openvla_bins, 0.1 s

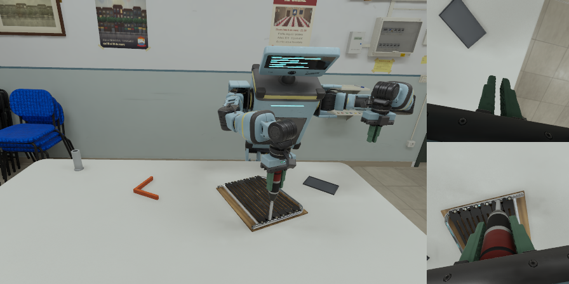R 220 155 876, -2 92 39, -91 14 -38, 37. L 683 -12 1059, -2 93 38, 100 2 3, 9. Base. Camera 654, 2 -92 -38

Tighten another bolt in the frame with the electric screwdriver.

128 128 128 128 128 128 62 128 128 128 128 128 128 22 128 128 128
